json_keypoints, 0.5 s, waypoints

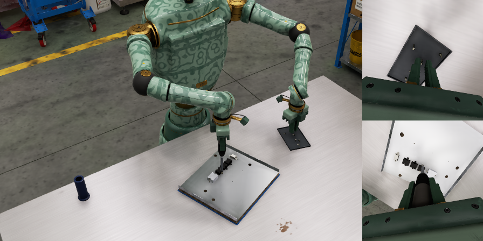R 555 -163 180, 0 1 -100, 86 -51 -1, 29. L 522 245 34, 0 0 -100, -6 100 0, 11. Base. Camera 1606 -897 1380, -68 36 -64, 51 86 -5
{"right": {"points": [555.2, -164.7, 300.3, 534.0, -150.7, 180.5, 576.4, -175.9, 180.2]}, "left": {"points": [522.0, 244.6, 153.9, 520.9, 260.4, 33.9, 522.8, 229.2, 33.9]}, "base": [0.0, 0.0, 0.000]}

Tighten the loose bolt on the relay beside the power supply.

{"right": {"points": [556.3, -163.9, 291.3, 546.2, -157.9, 171.5, 563.7, -168.3, 171.2]}, "left": {"points": [521.6, 244.6, 153.7, 521.0, 260.0, 33.7, 522.8, 228.7, 33.7]}, "base": [0.0, 0.4, 0.000]}
